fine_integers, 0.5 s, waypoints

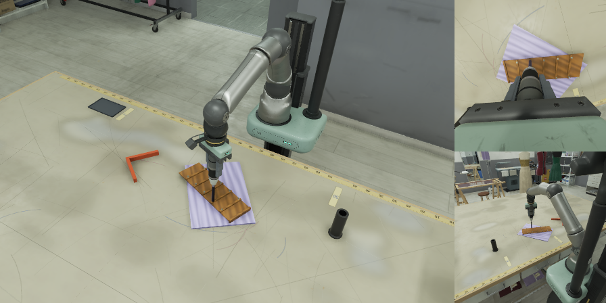R 630 14 174, 0 1 -100, -38 -92 0, 36. Base. Camera 1444 443 1030, -69 -33 -65, -47 88 5
62993,1411,17424,-30767,6105,56,3619,0,0,0

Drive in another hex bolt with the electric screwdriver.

61863,-1125,17173,-29028,5751,-452,19,1,2,0
